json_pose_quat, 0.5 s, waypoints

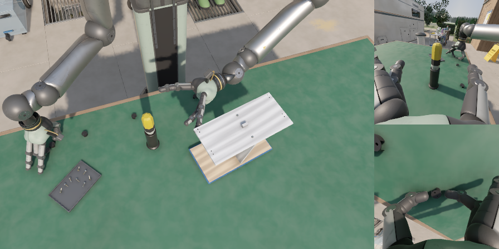R 334 -541 767, 3 -2 -100, 81 -59 4, 30, tips 0 -25 129, 23 103 129, 0 23 131, -23 103 129. L 417 -102 933, 25 -97 -1, -97 -25 1, 126, tips 0 76 145, 23 -108 124, 0 -74 146, -23 -102 129. Base. Camera 863 -233 1634, -46 18 -87, 33 94 2
{"right": {"position": [0.334, -0.541, 0.767], "rotation": [0.015, 0.891, 0.453, 0.008], "gripper": 0.030, "thumb": [0.000, -0.025, 0.129], "index": [0.023, 0.103, 0.129], "middle": [0.000, 0.023, 0.131], "ring": [-0.023, 0.103, 0.129]}, "left": {"position": [0.417, -0.102, 0.933], "rotation": [0.432, 0.565, -0.432, 0.554], "gripper": 0.126, "thumb": [0.000, 0.076, 0.145], "index": [0.023, -0.108, 0.124], "middle": [0.000, -0.074, 0.146], "ring": [-0.023, -0.102, 0.129]}, "base": [0.000, 0.000, 0.000]}

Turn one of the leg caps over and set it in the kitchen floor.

{"right": {"position": [0.334, -0.542, 0.759], "rotation": [0.016, 0.890, 0.456, 0.009], "gripper": 0.029, "thumb": [0.000, -0.024, 0.129], "middle": [0.000, 0.021, 0.131], "ring": [-0.023, 0.102, 0.129]}, "left": {"position": [0.417, -0.101, 0.933], "index": [0.023, -0.111, 0.116]}, "base": [0.000, 0.000, 0.001]}
